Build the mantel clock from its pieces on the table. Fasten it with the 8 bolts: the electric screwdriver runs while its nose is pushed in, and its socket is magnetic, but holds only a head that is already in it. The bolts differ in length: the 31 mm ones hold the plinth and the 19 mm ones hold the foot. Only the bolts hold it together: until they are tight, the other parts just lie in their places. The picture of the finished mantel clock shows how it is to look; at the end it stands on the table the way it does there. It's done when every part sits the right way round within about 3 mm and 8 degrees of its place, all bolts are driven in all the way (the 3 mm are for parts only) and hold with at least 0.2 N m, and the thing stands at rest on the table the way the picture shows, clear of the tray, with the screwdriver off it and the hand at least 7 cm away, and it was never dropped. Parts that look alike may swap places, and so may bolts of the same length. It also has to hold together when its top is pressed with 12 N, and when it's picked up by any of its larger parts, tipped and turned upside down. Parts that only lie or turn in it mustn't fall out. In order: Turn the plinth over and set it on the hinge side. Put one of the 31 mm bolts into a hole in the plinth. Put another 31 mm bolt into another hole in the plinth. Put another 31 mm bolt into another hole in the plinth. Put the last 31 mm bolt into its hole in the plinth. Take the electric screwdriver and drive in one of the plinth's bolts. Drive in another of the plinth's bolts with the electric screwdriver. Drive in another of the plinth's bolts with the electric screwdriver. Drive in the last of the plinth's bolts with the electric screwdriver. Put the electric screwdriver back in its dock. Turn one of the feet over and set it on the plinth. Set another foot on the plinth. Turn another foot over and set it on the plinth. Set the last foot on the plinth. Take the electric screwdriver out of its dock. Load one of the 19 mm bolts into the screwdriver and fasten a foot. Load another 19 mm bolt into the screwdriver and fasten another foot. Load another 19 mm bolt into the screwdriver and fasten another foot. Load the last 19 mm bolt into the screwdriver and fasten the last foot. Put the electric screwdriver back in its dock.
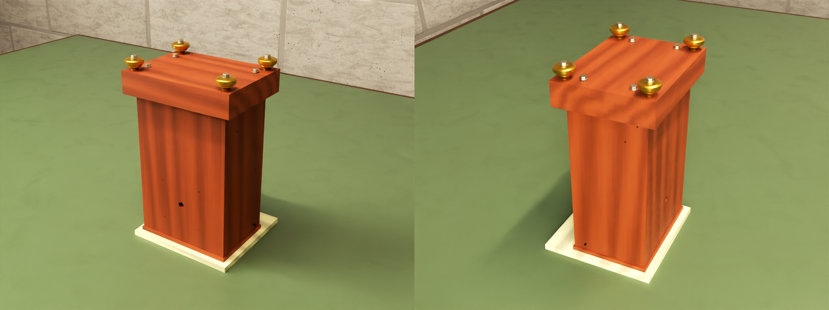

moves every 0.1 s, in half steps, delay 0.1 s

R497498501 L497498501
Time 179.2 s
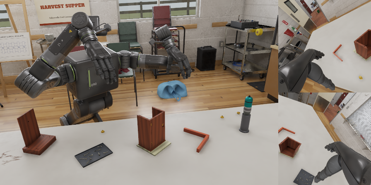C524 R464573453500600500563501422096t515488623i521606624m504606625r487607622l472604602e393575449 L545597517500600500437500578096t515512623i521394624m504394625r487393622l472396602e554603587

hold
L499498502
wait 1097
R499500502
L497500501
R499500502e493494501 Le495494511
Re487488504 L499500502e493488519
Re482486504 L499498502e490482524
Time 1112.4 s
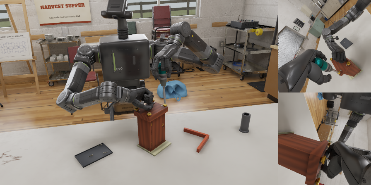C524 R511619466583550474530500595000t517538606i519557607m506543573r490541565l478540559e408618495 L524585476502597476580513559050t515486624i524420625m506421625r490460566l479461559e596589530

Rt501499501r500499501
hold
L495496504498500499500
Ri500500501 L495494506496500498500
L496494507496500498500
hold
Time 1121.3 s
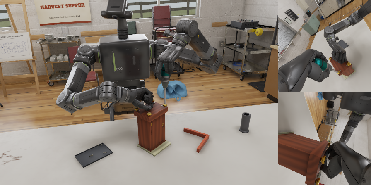C524 R511619466583550474530500595000t518537606i518557608m506543574r490540566l479539559e408618495 L525584470497600498579504561026t515471624i524431625m506429625r490457556l478459551e591586524

hold
hold
hold
hold
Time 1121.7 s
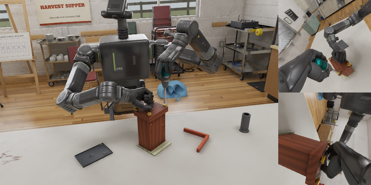C524 R511619466583550474530500595000t518537606i518557608m506543574r490540566l479539559e408618495 L525584470496600498579504561026t515471624i524431625m506429625r490457556l478459551e591586524

Rt502501500
hold
L497498501
hold
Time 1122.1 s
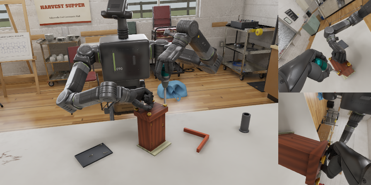C524 R511619466583550474530500595000t518537606i518557608m506543574r490540566l479539559e408618495 L525584470496600498579504561026t515471624i524431625m506429625r490457556l478459551e591586524

Ri500500501 L497500501
hold
L499502502
Rt502502500
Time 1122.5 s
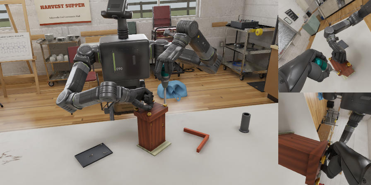C524 R511619466583550474530500595000t518537606i518557608m506543574r490540566l479539559e408618495 L525584470496600498579504561026t515471624i524431625m506429625r490457556l478459551e590586524

L499504502
L499504502500502500500
hold
Rt502501500 L500504500
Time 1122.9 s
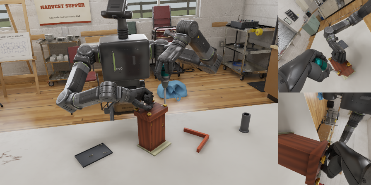C524 R511619466583550474530500595000t518538606i518557608m506543574r490540566l479539559e408618495 L525584470496600497580505560026t515471624i524431625m506429625r490457556l478459551e591587524

hold
hold
L497504501
Lt503473489i497514496
hold
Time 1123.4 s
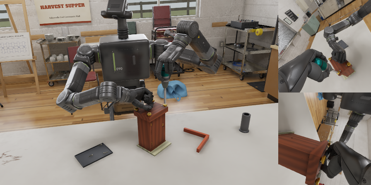C524 R511619466583550474530500595000t518538606i518557608m506543574r490540566l479539559e408618495 L525584470496600498580505560026t515471624i524431625m506429625r490457556l478459551e591587524

L500504500
Lt503473490
L499504502501502498500
hold
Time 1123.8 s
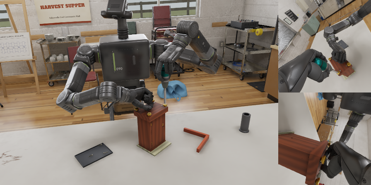C524 R511619466583550474530500595000t518538606i518557608m506543574r490540566l479539559e408618495 L525584470496600497580505560026t515471623i523431625m506429625r490457556l478459551e591587524

hold
Rt502500500i500499500 L500506500
hold
hold
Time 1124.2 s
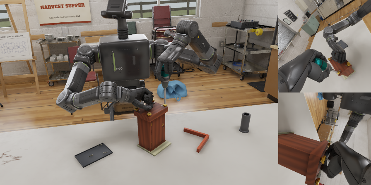C524 R511619466583550474530500595000t518538606i518557608m506543574r490540566l479539559e408618495 L525584470497600498580504560026t515471623i523431625m506429625r490457556l478459551e590587524

hold
hold
L499504502500502500500
hold
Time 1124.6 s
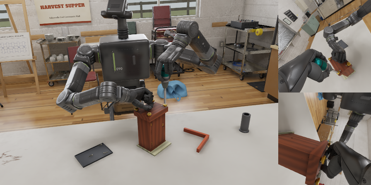C524 R511619466583550474530500595000t518537606i518557608m506543574r490540566l479539559e408618495 L525584470497600498580504560026t515471623i523431625m506429625r490457556l478459551e590587524

Rt501500500 L499506502
hold
Lt502473490
hold
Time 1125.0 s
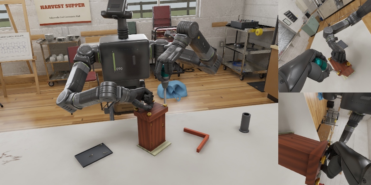C524 R511619466583550474530500595000t518537606i518557608m506543574r490540566l479539559e408618495 L525584470496600497581505559026t515471623i523431625m506429625r490457556l478459551e590587524

Rt501501500
hold
hold
L500506500
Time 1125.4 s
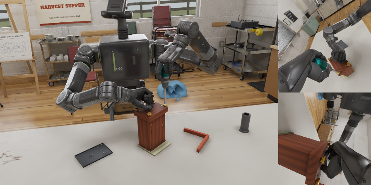C524 R511619466583550474530500595000t518537606i518557608m506543574r490540566l479539559e408618495 L525584470496600497581505559026t515471623i523431625m506429625r490457556l478459551e591587524

hold
hold
L499506502500502500500
hold
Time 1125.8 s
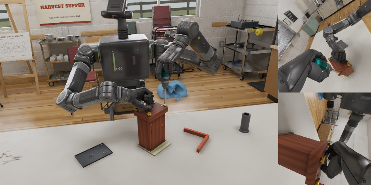C524 R511619466583550474530500595000t518538606i518557608m506543574r490540566l479539559e408618495 L525585470496600497581505559026t515471623i523431625m506429625r490457556l478459551e591587524

hold
Ri500500499 L498504499
Ri500501500
Rt501500500i500501500
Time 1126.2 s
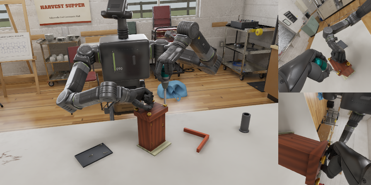C524 R511619466583550474530500595000t518538606i518557608m506543574r490540566l479539559e408618495 L525585470496600497581505558026t515471623i523431625m506429625r490457556l478459551e591587524

Ri500500501 L499506502501502498500
R496508503 Li499514496
hold
R499512502
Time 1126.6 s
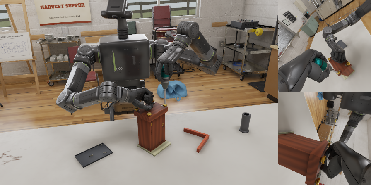C524 R511619466583550474530500595000t518538605i518557608m506543574r490540566l479539559e408618495 L525585470496600498582504558026t515471623i523431625m506429625r490457556l478459551e590587524

Lt501473490
R499510502
Rt501499501
Lt502473490
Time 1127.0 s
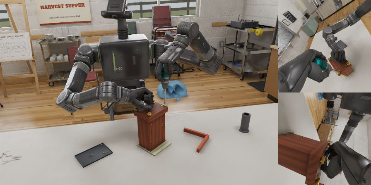C524 R511619466583550474530500595000t518538605i518557608m506543574r490540566l479539559e408618495 L525585470496600498582504558026t515471623i523431625m506429625r490457556l478459551e590587524

L499506502
hold
hold
L500504500500502500500
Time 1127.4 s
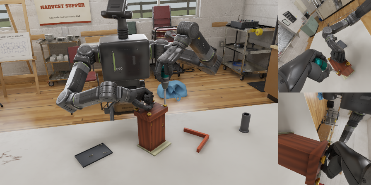C524 R511619466583550474530500595000t518538605i519557608m506543574r490540566l479539559e408618495 L525585470496600498582504558026t514471623i523431625m506429625r490457556l478459551e591588524

Lt503473490
hold
hold
hold
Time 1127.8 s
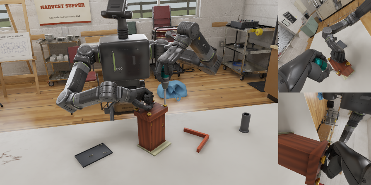C524 R511619466583550474530500595000t518538605i519557608m506543574r490540566l479539559e408618495 L525585470496600498582505557026t515471623i523431625m506429625r490457556l478459551e591588524

L497506501
Ri500500501
hold
L500504500
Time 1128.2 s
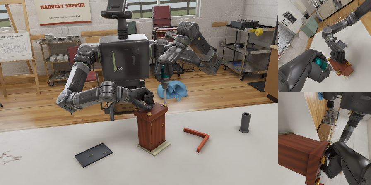C524 R511619466583550474530500595000t518538605i519557608m506543574r490540566l479539559e408618495 L525585470496600498582505557026t515471623i523431625m506429625r490457556l478459551e590588524

hold
Rt501499501 L500504500501502498500i498514497m500514496
hold
hold
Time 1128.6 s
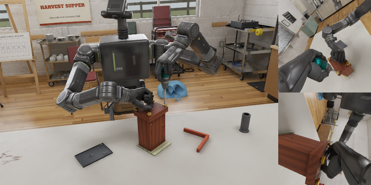C524 R511619466583550474530500595000t518537606i519556608m506543574r490540566l479539559e408618495 L525585470496600498583504556023t515469623i523432625m506430625r490457556l478459551e590588524

L500506500i498514496
Lt501475491i498514496m501515495
Lt495475491m501513495
L500496500500500500500t487479492i499515496m501514495
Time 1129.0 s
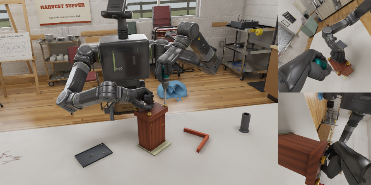C524 R511619466583550474530500595000t518537606i518556608m506543574r490540566l479539559e408618495 L525586470496600498582504557018t526465622i522434625m506432625r490457556l478459551e590588524

Li499514496
Lt487478491i499513496
Lt487477490i499512496
Ri500501500 Lt486477490
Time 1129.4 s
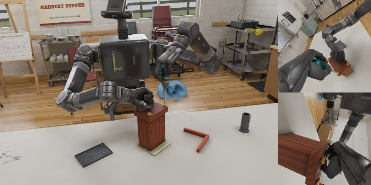C524 R511619466583550474530500595000t518537606i518556608m506543574r490540566l479539559e408618495 L525585470496600499582504557018t524466623i523435625m507432625r490457556l478459551e590588524

Lt486477490
Lt485477490i499511497
L501498498
Li499510497
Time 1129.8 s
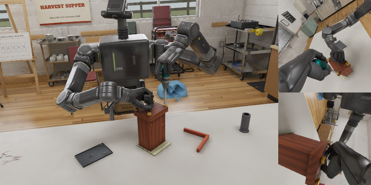C524 R511619466582550474530500595000t518537605i518557608m506543574r490540566l479539559e408618495 L525585470496600499582504557019t523467623i524435625m507432625r489456556l478459551e590588524

Lt485476489
Li498509497m499513495
Rt501500502
Lt485475489
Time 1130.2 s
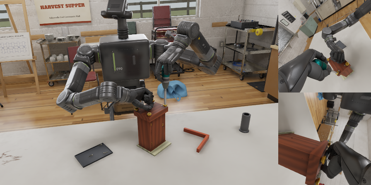C524 R511619466582550474530500595000t518538605i518557608m506543574r490540566l479539559e408618495 L525585470496600500582504557019t522468623i524436625m507431625r489456556l478459551e590587523

hold
Rt501499501 L502494496
L502492496
hold
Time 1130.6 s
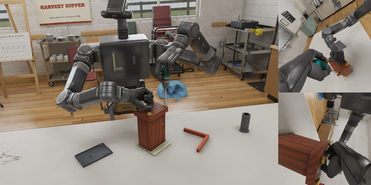C524 R511619466583550474530500595000t517538606i518557608m506543574r490540566l479539559e408618495 L525585470496600500582504557019t522468623i524436625m507431625r489456557l478459551e590587523

L501492498i499508497
Ri500500501
Rt501498501
hold
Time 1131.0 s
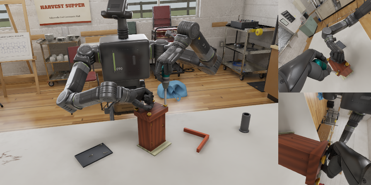C524 R511619466582550474530500595000t517538606i518557608m506543574r490540566l479539559e408618495 L525585470496600500582504557019t522468623i524436625m507431625r489456557l478459551e590587523

hold
hold
Rt502499501 Li499507498m500514494
hold
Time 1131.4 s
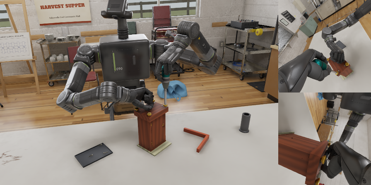C524 R512619466583550474530500595000t517537606i518557608m506543574r490540566l479539559e408618495 L525585470496600500582504557019t521468623i524436625m507431625r489456557l478459551e590587523

hold
Lt486475489m499513495
hold
hold
Rt502499500i500499500 L499492497i499506498
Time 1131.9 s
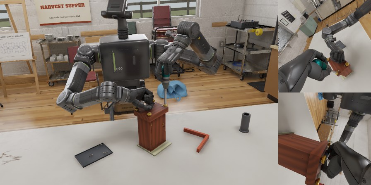C524 R512619466583550474530500595000t517537606i518557608m506543574r490540566l479539559e408618495 L525585470496600500582503557019t521468623i524436625m508431625r489456557l478459551e590587523

Ri500500499 L496492498
Ri500500499
Ri500501500 L496490498
Rt502499501i500500501 L496492498t492486495i499503499m499508497
R495508502 Lt499499500i500501500m500501500
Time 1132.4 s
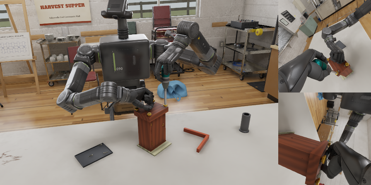C524 R512619466583550474530500595000t517537605i519557607m506543574r490540566l479539559e408618495 L525585470496600500582503557019t521468623i525437625m508431625r489456557l478459551e590587523

Lt500501500i500499500m500499500r500500501
R496510503 Lt499501500i500498500m500498500r500499500
R496512503 L500494500t498501500i500497500m500498500r500499500
Lt498502500i500497500m500497500r500500499
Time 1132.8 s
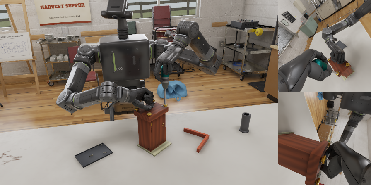C524 R512619466583550474530500595000t517537606i518557608m506543574r490540566l479539559e408618495 L524584470496600499582504557024t523471624i525434625m508429625r489456557l478459551e590587523

R496510503 Lt498502500i500498500
Lt498501500
Lt496505500i500497500m500498500r500501501l500501502
Lt494506500i499497500m499500500r501504504l500501504
